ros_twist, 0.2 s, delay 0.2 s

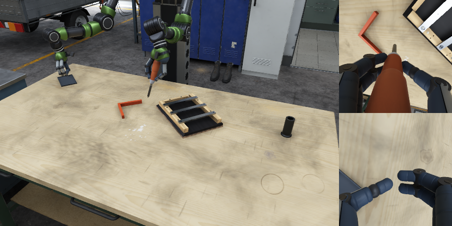R 623 -373 89, 39 38 -84, 83 26 50, 7, tips 0 -13 130, 12 11 131, -12 11 131. L 663 227 204, 18 -24 -95, 13 97 -22, 19, tips 0 16 144, 12 -22 146, -12 -18 146. Base. Camera 1759 776 764, -78 -33 -53, -39 92 0

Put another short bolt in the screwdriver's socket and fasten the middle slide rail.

right_twist: {linear: {x: -0.140, y: -0.110, z: -0.035}, angular: {x: -0.36, y: 0.40, z: 0.44}}
right_gripper: {position: 0.007}
right_thumb: {thumb_x: 0.000, thumb_y: 0.000, thumb_z: 0.000}
right_index: {index_x: 0.000, index_y: 0.000, index_z: 0.000}
right_middle: {middle_x: 0.000, middle_y: 0.000, middle_z: 0.000}
left_twist: {linear: {x: 0.054, y: 0.164, z: 0.007}, angular: {x: 0.30, y: 0.21, z: 0.11}}
left_gripper: {position: 0.004}
left_thumb: {thumb_x: 0.000, thumb_y: 0.000, thumb_z: 0.000}
left_index: {index_x: 0.000, index_y: 0.000, index_z: 0.000}
left_middle: {middle_x: 0.000, middle_y: 0.000, middle_z: 0.000}
cmd_vel: {linear: {x: 0.000, y: 0.000}, angular: {z: 0.00}}
